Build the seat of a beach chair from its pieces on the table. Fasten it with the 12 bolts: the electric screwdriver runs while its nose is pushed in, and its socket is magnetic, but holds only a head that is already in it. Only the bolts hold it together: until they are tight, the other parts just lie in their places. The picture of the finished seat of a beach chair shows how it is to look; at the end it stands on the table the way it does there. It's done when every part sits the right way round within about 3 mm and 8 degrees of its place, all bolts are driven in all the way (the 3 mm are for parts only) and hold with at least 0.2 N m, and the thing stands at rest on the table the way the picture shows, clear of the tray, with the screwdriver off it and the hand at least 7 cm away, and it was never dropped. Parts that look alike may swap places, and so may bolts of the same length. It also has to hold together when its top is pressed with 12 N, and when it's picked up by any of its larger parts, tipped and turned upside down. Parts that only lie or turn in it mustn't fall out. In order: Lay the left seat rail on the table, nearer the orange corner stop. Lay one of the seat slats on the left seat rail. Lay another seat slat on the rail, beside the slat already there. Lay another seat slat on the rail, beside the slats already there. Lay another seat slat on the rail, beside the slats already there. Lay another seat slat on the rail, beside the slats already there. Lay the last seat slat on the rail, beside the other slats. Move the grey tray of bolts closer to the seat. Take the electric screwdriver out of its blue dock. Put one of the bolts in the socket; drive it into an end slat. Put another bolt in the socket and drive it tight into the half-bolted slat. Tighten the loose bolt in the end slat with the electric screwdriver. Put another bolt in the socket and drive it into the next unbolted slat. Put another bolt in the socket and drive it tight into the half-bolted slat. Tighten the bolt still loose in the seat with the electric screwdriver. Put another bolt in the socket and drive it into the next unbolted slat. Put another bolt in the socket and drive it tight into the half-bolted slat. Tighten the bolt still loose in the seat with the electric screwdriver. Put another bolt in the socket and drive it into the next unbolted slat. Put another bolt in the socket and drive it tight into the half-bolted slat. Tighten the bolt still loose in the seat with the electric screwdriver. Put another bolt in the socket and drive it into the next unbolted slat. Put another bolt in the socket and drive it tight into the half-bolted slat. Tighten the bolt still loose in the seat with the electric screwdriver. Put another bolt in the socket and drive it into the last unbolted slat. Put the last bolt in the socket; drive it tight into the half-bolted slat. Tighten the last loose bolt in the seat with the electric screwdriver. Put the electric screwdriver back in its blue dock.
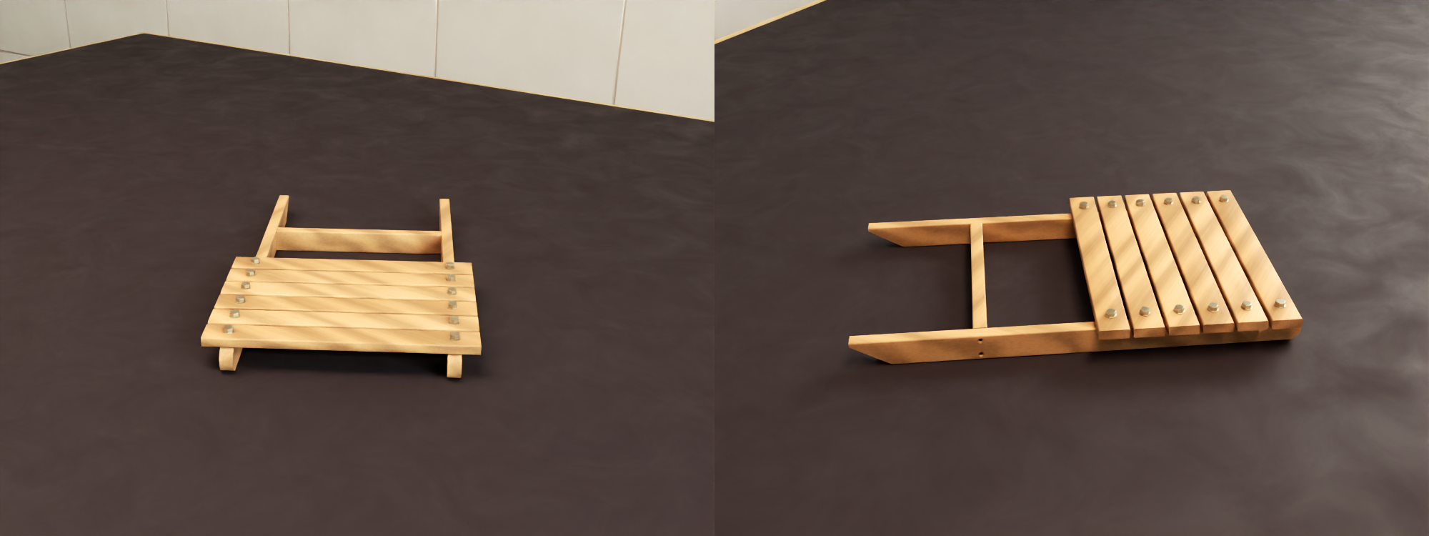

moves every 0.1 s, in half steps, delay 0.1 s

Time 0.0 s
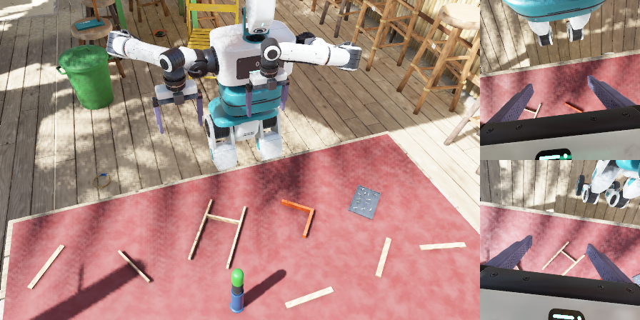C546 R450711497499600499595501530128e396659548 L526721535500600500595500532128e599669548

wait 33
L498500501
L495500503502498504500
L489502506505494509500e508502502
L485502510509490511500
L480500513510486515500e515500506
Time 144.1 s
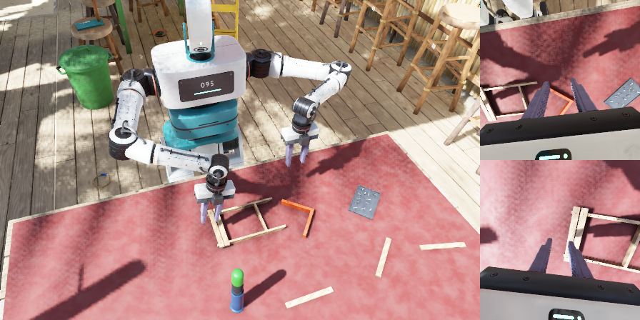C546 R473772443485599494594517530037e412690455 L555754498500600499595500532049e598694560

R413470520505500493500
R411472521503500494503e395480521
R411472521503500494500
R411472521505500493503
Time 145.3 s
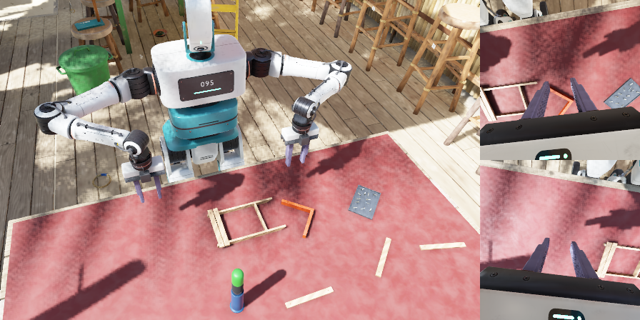C546 R424755453500600499595500530049e352685478 L555754498500600499595500532049e598694560

hold
hold
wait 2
B498500500
B489500500
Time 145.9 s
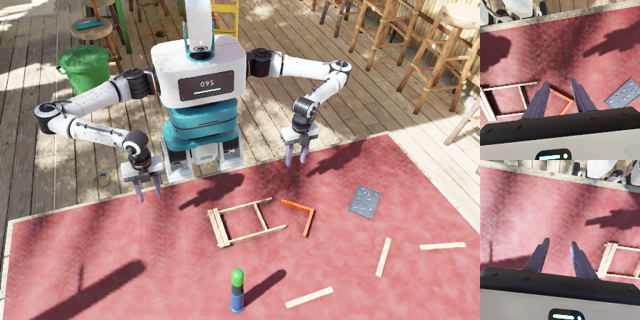C546 R423755453500600499595501530049e351685478 L555754498500600499595500532049e598694560

B476500500
B466500500
B468500500
B481500500
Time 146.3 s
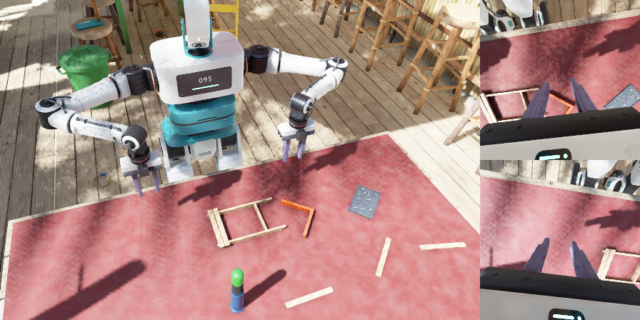C546 R420755462499600500595501530049e349685486 L552754506500600499595500532049e595694569

B495500498
R498504496 L500504491 B501500493
R490502503500502500500 L494502489500502500500 B502500487
R482500510500504500500 L487498489500506500500 B501500480
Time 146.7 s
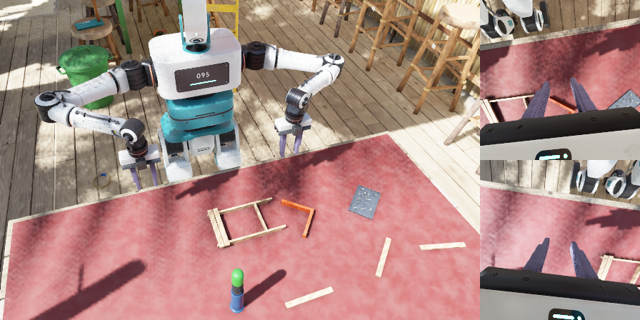C546 R418755467499600499596501529049e346685493 L550754510500600499595500531049e593694572

R478500510500506500500 L484498484500506500500 B500500473
R477500508500506500500 L484500479500506500500 B500500466
R478500510500506500500 L483500482500506500500 B500500460
R481500511500506500500 L484500484500506500500 B500500455
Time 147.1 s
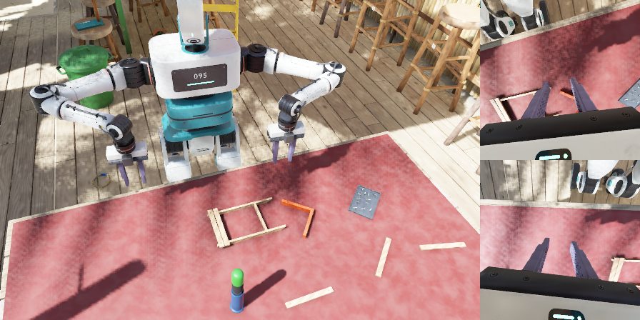C546 R405755472499600499598501518049e336686505 L541754499500600499598500519049e591694556

R483500511500506500500 L485500485500504500500 B499500450
R483500511500504500500 L486500487500504500500 B499500444
R482500512500504500500 L484500488500504500500 B500500439
R484500513500504500500 L484500488500506500500 B500500435
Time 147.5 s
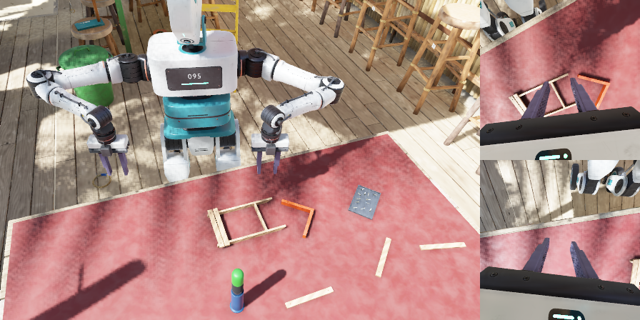C546 R385755484499600499600501498049e325686530 L525754484500600499600500500049e584695531

R488500511500504500500 L485500490 B500500431
R490500510500504500500 L487500493498504501500 B500500427
R490500510502504499500 L488500495 B500500424
R492500511502504499500 L488500495500504500500 B500500422
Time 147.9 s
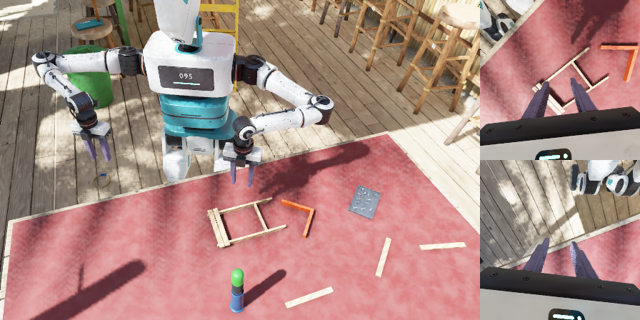C546 R365755504499600499597500474049e317687563 L500754470499600499597501476049e568695502

R494500510 L489500497 B500500420
R497500506501502502500 L493500499 B500500419
R498500505 L495500498 B500500418
R498500505 L495500498498502501500 B500500417
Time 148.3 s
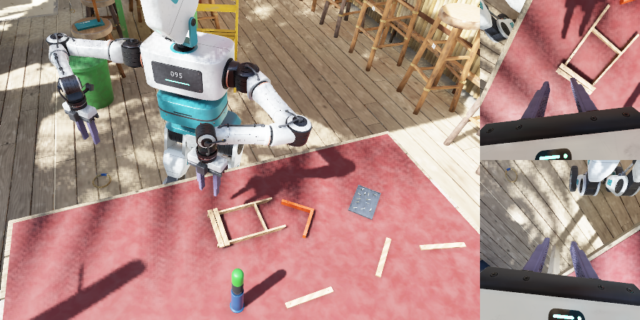C546 R349755530499600500586500449049e318687600 L470754462499600500587501451049e544696475

B500500417
B500500418
B500500419
R501500497 L504500500 B500500421
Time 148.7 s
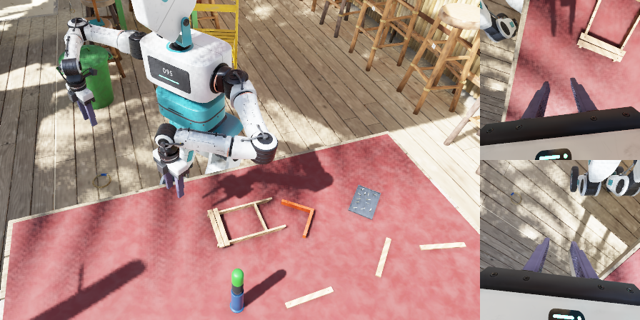C546 R340755560499600500570501429049e329687635 L440754462499600499571500430049e515696456

R501500493 L506500499500498500500 B500500424
R500500491500498500500 L508500498 B500500427
R500500491 L510500497500498500500 B500500430
R499500489500498500500 L510500497500498500500 B500500434
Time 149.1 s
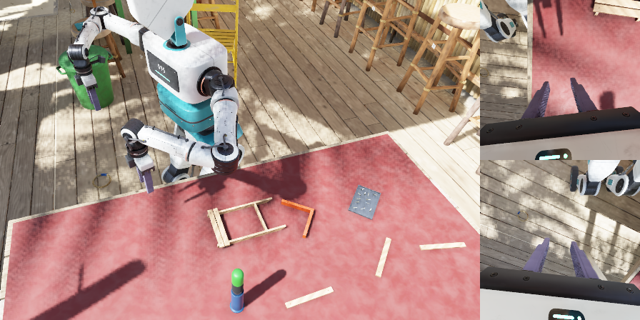C546 R340755586499600500552501415049e345687662 L414754469499600500553500415049e486696445

R498500488500496500500 L511500494500496500500 B500500438
R498500485500496500500 L512500493500496500500 B500500443
R498498483500496500500 L514500492500496500500 B500500448
R496498484500496500500 L516500491500496500500 B500500453
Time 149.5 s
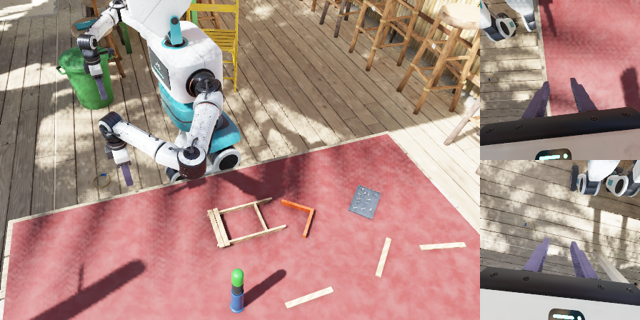C546 R343755606499600500537500407049e362687679 L396754477499600500538500408049e463695441

R495500482500496500500 L517500489500496500500 B500500459
R494500481500496500500 L517500489500496500500 B500500465
R493500479500494500500 L518500488500494500500 B500500472
R493500479500494500500 L517500486500494500500 B500500478
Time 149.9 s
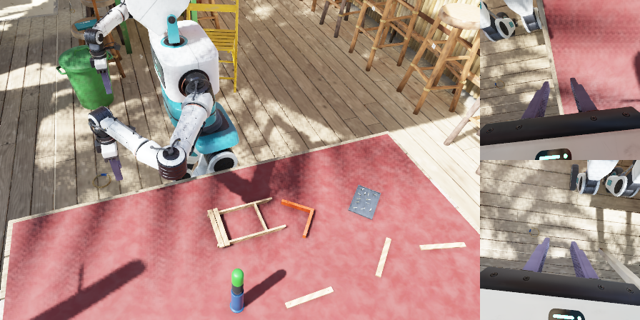C546 R346755616499600500527500404049e372686688 L387754483499600500529500404049e449695440

R491500480500494500500 L517500486500494500500 B500500485
R490500478500494500500e481490483 L518500488500494500500 B500500491
R492500477500494500500 L519500485500494500500e526498493 B503500497
R491498480500496500500 L517500486500496500500 B514500500
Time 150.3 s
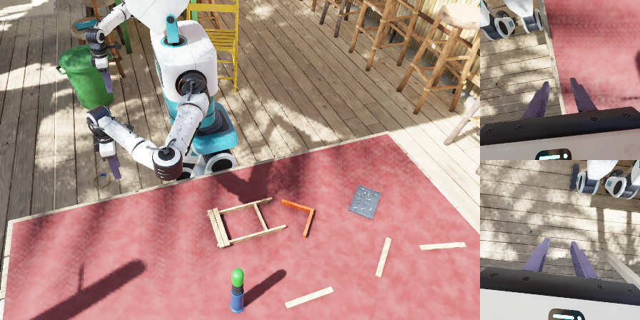C546 R346755617500600500527500404049e373685688 L387754484499600500529500404049e448695440

R494500485500496500500 L510498490500496500500 B529500500
R492502490 L502502495 B542500500
L499504498 B547500500
B543500500
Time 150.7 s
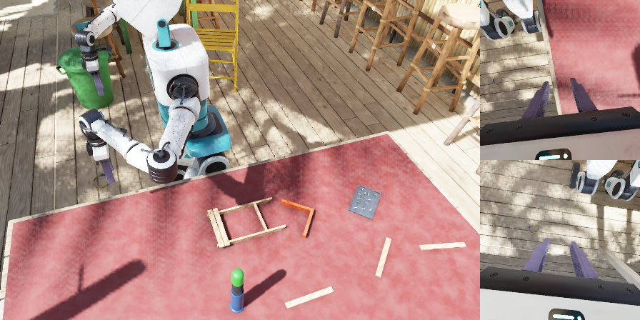C546 R335755610499600500530501405049e360685682 L379754478498600500532500405049e441694435

B531500500
B513500500
hold
hold
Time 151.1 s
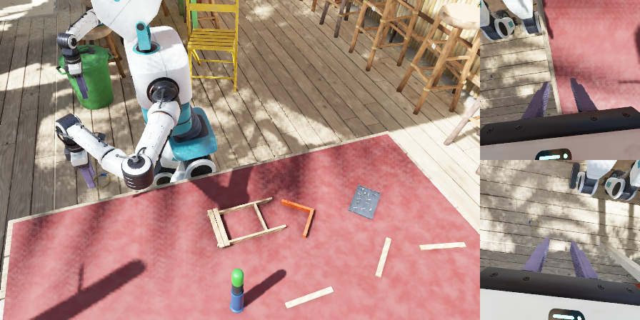C546 R321755605500600500530500405049e347685677 L365755474499600500532500405049e427694431

R500500500
hold
hold
hold
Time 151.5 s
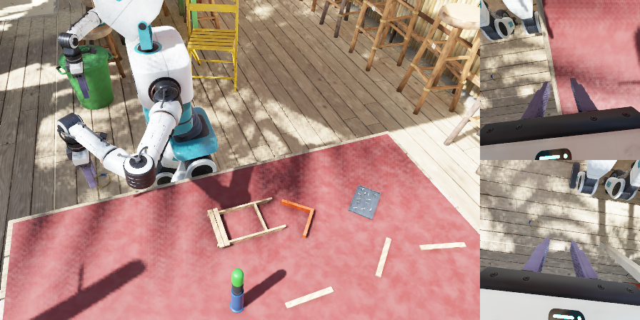C546 R322755606499600500530500405049e347685678 L366754474499600500532500405049e428694431

hold
hold
hold
hold
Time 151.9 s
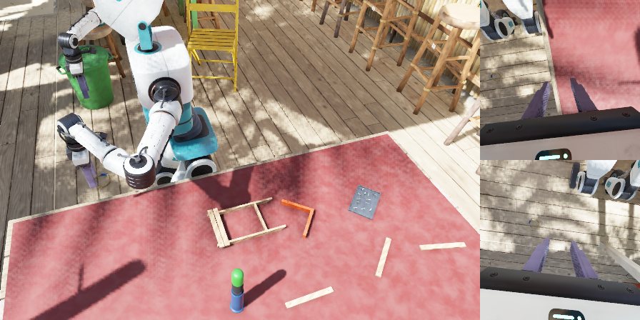C546 R322755606499600500530500405049e347685678 L366754474499600500532500405049e428694431

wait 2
L503502489499504498500
L508506473496508497500
L515510448494516497500
L519514428492522493503
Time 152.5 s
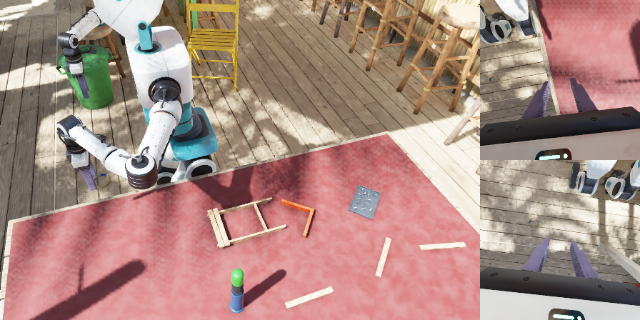C546 R322755606499600500530500405049e347685678 L368755470500600498527498404049e430695431

L523518414491526491500
L524520407489530492500
L527520403488530491500
L527520403489530488494
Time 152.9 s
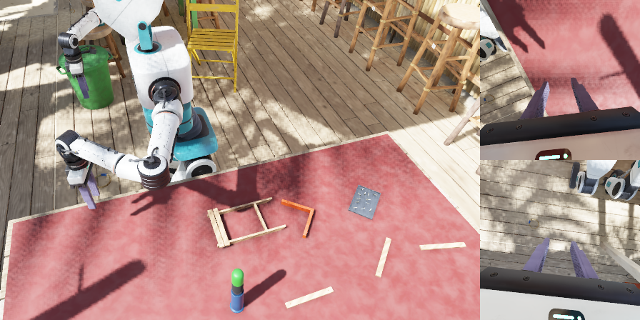C546 R322755606499600500530500405049e347685678 L373759451505599491506490401052e439695430

L525520404489530488500
L525518404490530490493
L526518406491530489500
L526518406491530487500
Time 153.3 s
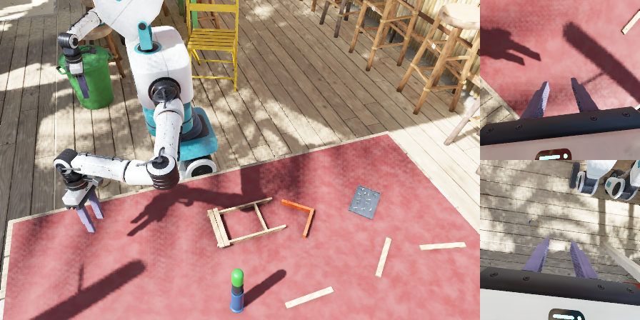C546 R322755606499600500530500405049e347685678 L379763430511598482482484403047e445695430

L526518406490528485500
L526516406491528487500
L526516406492530486500
L528518405491530484500
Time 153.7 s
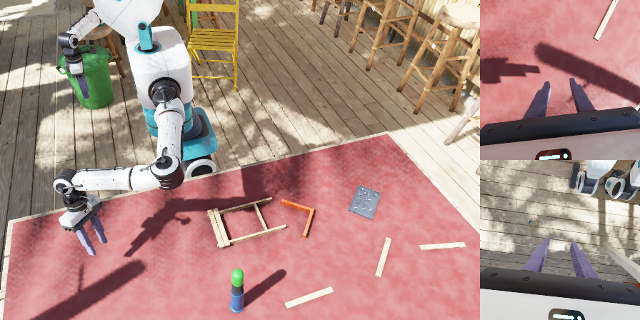C546 R322755606499600500530500405049e347685678 L386767409516595474460482410045e448695431

L525518404491528484503
L526518406493528483497
L526518406493528483500e488498500
Re500500500 L523516405493528483496
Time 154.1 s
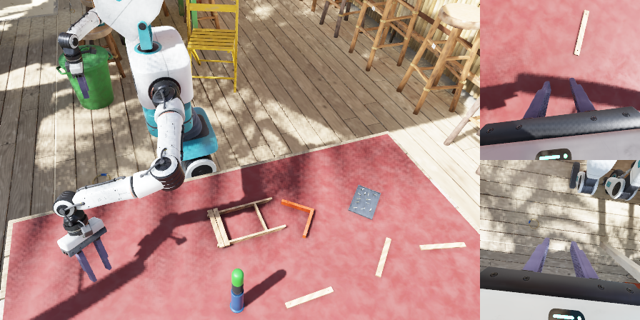C546 R322755606499600500530500405049e347685678 L392772388522591465439485422045e448696431

L524516407494528481506e478506498
L524518407494526481500
L521514409493526483500
L522518415495524482500
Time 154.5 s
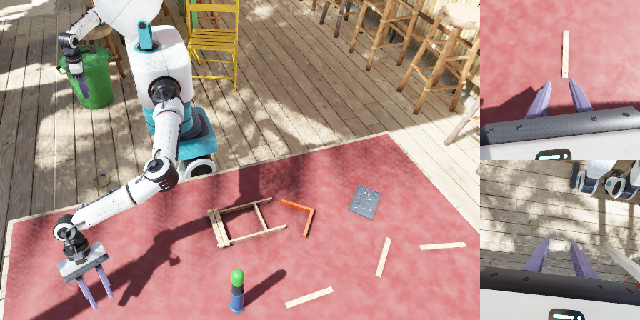C546 R322755606499600500530500405049e347685678 L398775367527586458423493436041e444697430

L513512433497518486500
L505508456497512490500
L502504478
L501502493497504499500
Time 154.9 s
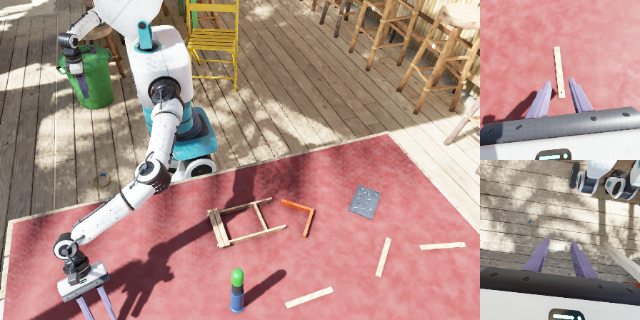C546 R322755606499600500530500405049e347685678 L402778354531583453416500446041e437700431

hold
hold
hold
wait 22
L500508500
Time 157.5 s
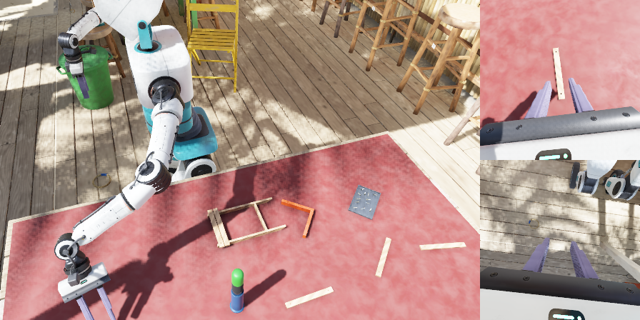C546 R322755606499600500530500405049e347685678 L402778354530582452415500447041e437700431

L502518499
L504530500
L503538501
L500540500
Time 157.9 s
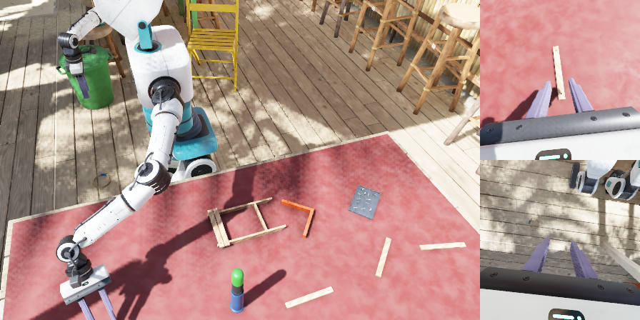C546 R322755606499600500530500405049e347685678 L402782354530582452415500447041e436702431

L502536499e485508502
L501528502
L500518500
L500512500
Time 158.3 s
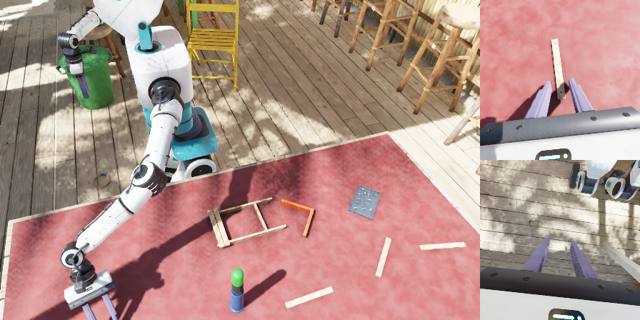C546 R322755606499600500530500405049e347685678 L402789354530582452415500447041e433704431

hold
hold
L500500500501500502460
hold
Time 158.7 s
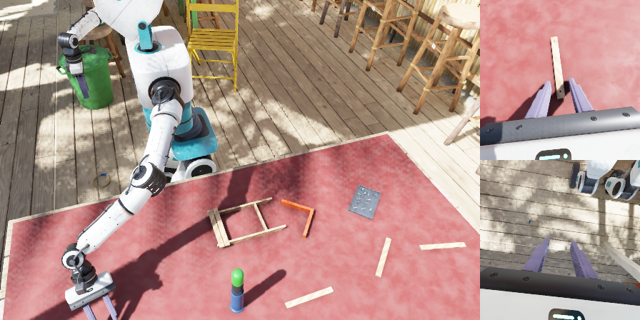C546 R322755606499600500530500405049e347685678 L402791354530582452415500447041e433705432

hold
hold
hold
hold
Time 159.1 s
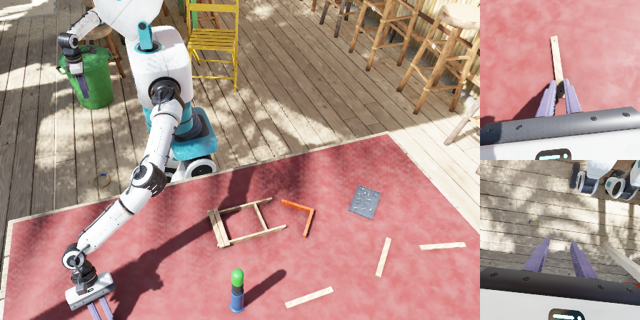C546 R322755606499600500530500405049e347685678 L402791354529583452415499447017e433705432

hold
L499500503
L499500507
L497500511
L497498515
L494498519
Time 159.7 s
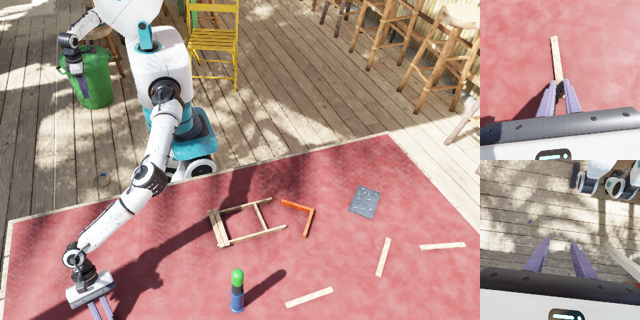C546 R322755606499600500530500405049e347685678 L402791355529583452415499447017e434704431

L493500524
L490502531
L487500535
L485500540
